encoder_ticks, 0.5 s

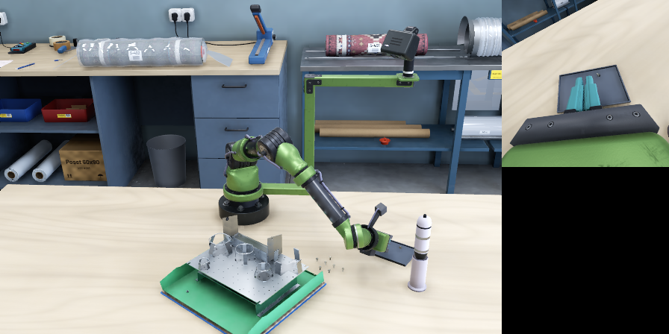R joints -26 59 26 82 17 79 29, 213 437 48, -73 47 -50, 53 85 0, 6. Camera 1553 246 907, -90 -13 -42, -12 99 -4
1758,2721,2339,2978,2239,2951,2373,6

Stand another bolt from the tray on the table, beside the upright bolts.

1691,2464,2199,3178,2109,2790,2514,0
